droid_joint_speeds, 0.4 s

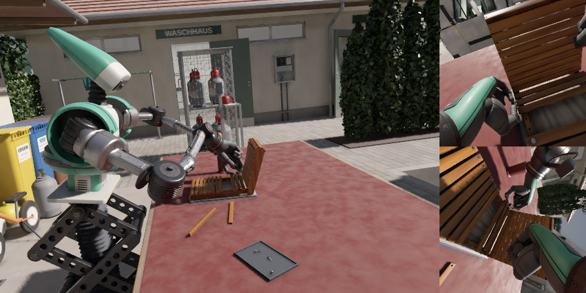R joints 67 27 -64 107 33 -71 -15, 563 3 114, 55 -29 -78, 34 93 -11, 0, tips 21 44 80, 18 46 124, 6 43 74, -10 40 66, -22 38 60. L joints 90 60 -102 103 53 -30 69, 577 171 30, 4 -38 -92, -100 3 -5, 2, tips 18 -34 106, 19 -57 108, 7 -45 63, -10 -43 56, -22 -42 51. Torso joints 196. Base. Camera 359 -1144 481, 12 97 -22, 99 -14 -9

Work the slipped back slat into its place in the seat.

[0.00, 0.00, 0.00, 0.00, 0.00, 0.00, 0.00, 1.00, 0.000, 0.000, 0.000, 0.000, 0.000, 0.000, 0.000, 0.000, 0.000, 0.000, 0.000, 0.000, 0.000, 0.000, 0.000, 0.00, 0.00, 0.00, 0.00, 0.00, 0.00, 0.00, 1.00, 0.000, 0.000, 0.000, 0.000, 0.000, 0.000, 0.000, 0.000, 0.000, 0.000, 0.000, 0.000, 0.000, 0.000, 0.000, 0.000, 0.000, 0.000, 0.000]
